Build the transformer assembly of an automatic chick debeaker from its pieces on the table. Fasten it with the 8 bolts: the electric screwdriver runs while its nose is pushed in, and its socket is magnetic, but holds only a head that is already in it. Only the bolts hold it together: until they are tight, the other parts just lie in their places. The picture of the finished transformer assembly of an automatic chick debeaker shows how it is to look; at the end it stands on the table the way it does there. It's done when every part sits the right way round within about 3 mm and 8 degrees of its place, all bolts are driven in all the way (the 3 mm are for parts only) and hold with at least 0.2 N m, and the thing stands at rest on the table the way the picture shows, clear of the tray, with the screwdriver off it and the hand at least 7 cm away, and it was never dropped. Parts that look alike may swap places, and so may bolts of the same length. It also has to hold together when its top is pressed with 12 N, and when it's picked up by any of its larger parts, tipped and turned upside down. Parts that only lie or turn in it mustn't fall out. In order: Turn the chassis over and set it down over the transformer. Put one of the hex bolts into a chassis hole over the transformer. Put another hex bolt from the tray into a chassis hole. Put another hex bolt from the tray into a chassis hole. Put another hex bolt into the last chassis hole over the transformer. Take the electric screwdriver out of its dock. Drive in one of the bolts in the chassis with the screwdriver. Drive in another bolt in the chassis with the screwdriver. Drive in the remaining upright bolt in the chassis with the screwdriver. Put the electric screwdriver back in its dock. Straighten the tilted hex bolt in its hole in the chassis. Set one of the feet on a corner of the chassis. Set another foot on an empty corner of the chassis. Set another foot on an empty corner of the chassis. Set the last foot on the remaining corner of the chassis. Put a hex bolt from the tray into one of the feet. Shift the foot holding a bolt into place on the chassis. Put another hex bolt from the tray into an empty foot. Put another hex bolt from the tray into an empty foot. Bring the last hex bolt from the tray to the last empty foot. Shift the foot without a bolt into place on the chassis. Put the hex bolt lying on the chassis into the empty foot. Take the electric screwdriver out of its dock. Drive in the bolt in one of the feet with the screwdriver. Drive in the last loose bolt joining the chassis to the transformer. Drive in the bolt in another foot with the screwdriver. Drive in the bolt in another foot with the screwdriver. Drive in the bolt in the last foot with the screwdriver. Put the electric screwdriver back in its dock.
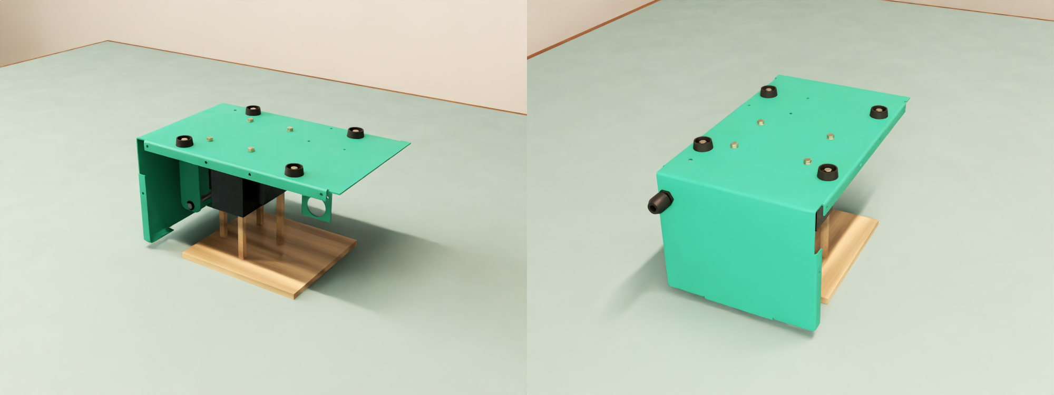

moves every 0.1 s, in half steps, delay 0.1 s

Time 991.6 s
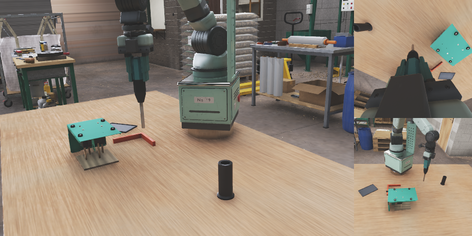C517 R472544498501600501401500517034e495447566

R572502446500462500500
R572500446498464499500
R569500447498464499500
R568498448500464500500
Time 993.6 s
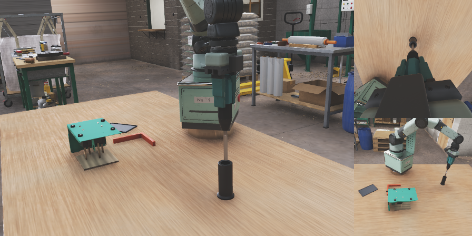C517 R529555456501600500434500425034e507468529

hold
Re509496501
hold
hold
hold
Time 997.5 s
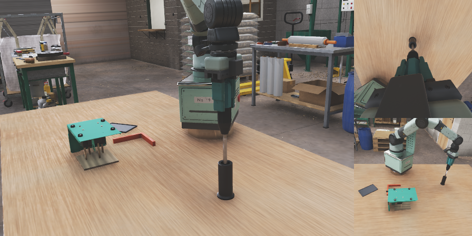C517 R528560456500600500434500425034e508469528

R500558500
R500558500
R499554502
R502550501
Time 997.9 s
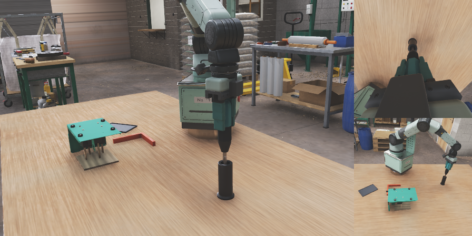C517 R528573456500600501434500425034e507475524

R500534500
R500524500
R500516500
R500510500
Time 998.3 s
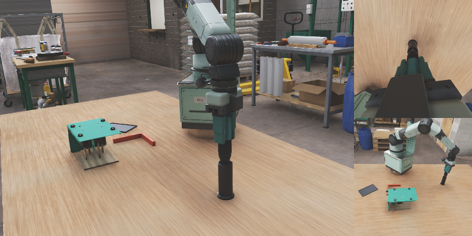C517 R528580456500600501434500425034e507479522

R500504500
hold
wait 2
Re509496501
R499500502499500502518
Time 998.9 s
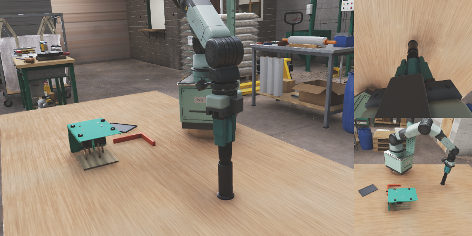C517 R528580456500600500434500425034e508479522

hold
hold
hold
hold
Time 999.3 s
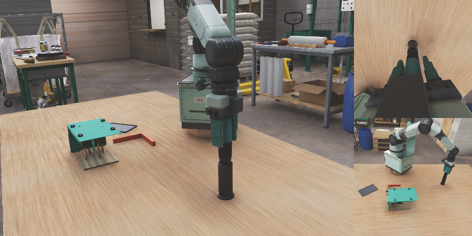C517 R528580456499600500434500425052e508478522

hold
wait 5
R500496500
R500488500
R501474498
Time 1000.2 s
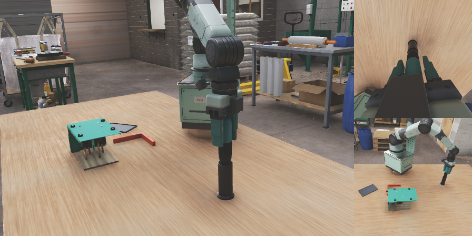C517 R528579456499600500434500425052e508477522

R501456498
R498442499
R497438501
R500438500
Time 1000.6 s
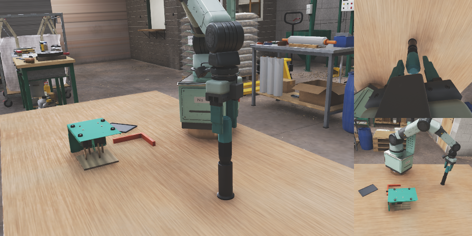C517 R528570456499600500434499425052e508474525

R503440499
R500450500
R500466500
R500484500
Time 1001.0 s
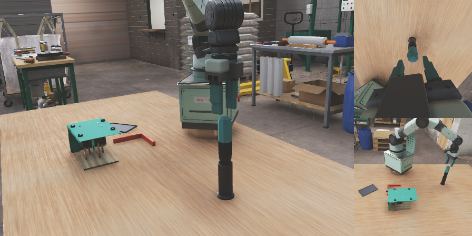C517 R528558456499600500434499425052e509468529

hold
hold
R500500500
hold
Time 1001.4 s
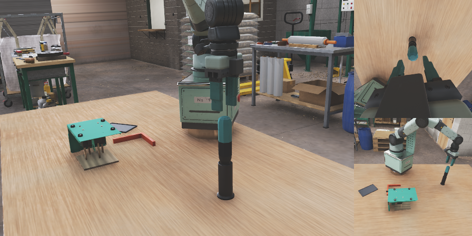C517 R528557456499600500434500425052e509468529

hold
hold
hold
hold
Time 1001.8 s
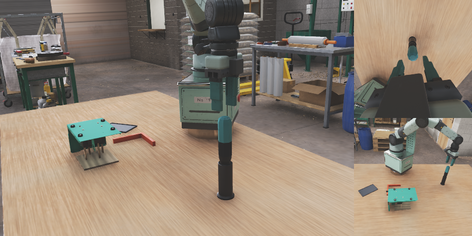C517 R528557456499600500434500425052e509468529

hold
hold
hold
hold
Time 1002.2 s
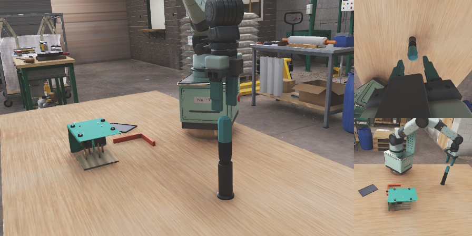C517 R528557456499600500434500425052e509468529

done
